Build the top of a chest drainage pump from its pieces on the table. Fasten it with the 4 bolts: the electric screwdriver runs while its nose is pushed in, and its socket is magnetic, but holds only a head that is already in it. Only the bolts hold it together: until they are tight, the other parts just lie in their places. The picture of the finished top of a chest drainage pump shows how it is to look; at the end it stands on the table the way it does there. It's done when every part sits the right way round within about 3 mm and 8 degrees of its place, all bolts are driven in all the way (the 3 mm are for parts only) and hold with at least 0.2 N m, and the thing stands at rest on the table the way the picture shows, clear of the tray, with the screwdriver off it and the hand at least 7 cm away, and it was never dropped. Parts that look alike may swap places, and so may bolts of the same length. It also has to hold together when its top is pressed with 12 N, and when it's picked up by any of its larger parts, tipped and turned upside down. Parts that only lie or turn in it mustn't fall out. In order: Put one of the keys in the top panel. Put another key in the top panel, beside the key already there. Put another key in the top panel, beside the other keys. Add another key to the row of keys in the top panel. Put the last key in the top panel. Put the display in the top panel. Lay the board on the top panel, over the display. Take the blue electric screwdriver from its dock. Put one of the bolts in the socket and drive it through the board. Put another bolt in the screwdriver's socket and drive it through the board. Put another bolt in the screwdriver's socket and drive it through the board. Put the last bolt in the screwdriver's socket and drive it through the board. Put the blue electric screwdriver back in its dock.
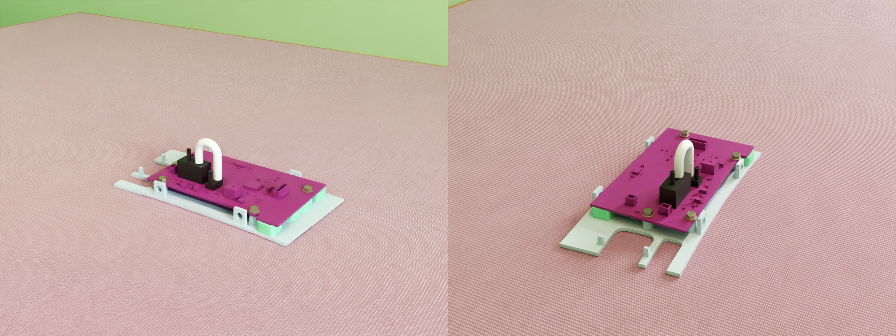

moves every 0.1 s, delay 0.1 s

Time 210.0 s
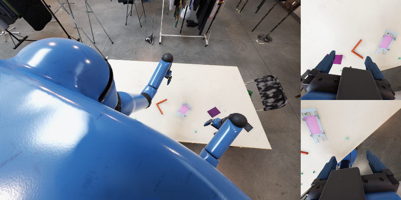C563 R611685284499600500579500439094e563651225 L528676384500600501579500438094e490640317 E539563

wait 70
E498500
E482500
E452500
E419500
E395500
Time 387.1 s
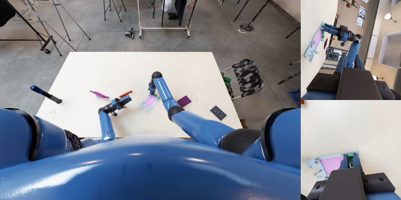C563 R505703369486599497559510580016e539637294 L462671340587477544472404506027e445652251 E500563

R503500500501500498500
R501501500501500494500
R499503500502500489500
R499503500502500490500
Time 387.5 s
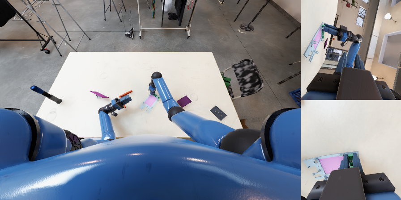C563 R505703369493600499560505580016e537637295 L462671340587477544472404505027e445652251 E500563

L499500500
R500503500500500499500
hold
hold
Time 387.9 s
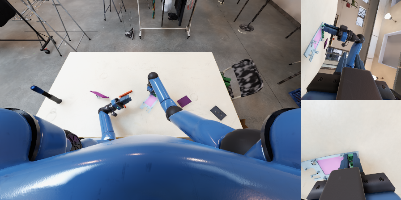C563 R505703369500600500560500580016e536636295 L462671340587477544472404505027e445652251 E500563

hold
hold
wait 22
R500503500500500502500
R500501500499501508500
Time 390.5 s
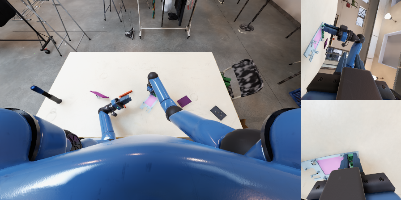C563 R505703369500600500560500580016e536636295 L462671340587477544472404505027e445652251 E500563

R500498500498501513500
R500499500498501509500
R500501500499500504500
R501501500500500501500
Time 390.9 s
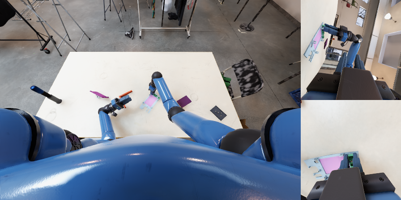C563 R505703368486599498560510579016e539637294 L462671340587478544472404506027e445652251 E500563

hold
R502500501500500498500
R502501501501500496500
R501502500502500492500
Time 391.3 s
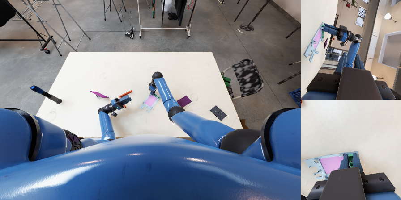C563 R506703369488599498560509579016e539637294 L462671340587477544472404506027e445652251 E500563

R500502500502500489500
R499501500501500492500
R499501500
hold
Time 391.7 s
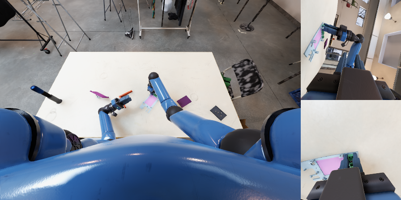C563 R506704369500600500561500579016e536636295 L462671340587477544472404505027e445652251 E500563

hold
hold
hold
hold
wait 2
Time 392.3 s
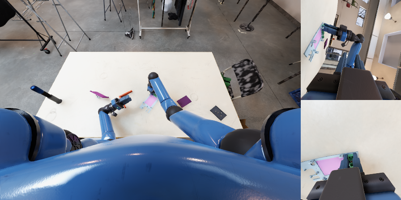C563 R506704369500600500561500579016e536636295 L462671340587477544472404505027e445652251 E500563

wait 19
R500501500500500500515
R500501500500500500505
hold
hold
hold
hold
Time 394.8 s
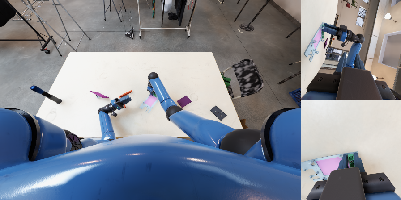C563 R506704369500600500561500579027e536636295 L462671340587477544472404506027e445652251 E500563

hold
hold
R500495500
R500487500
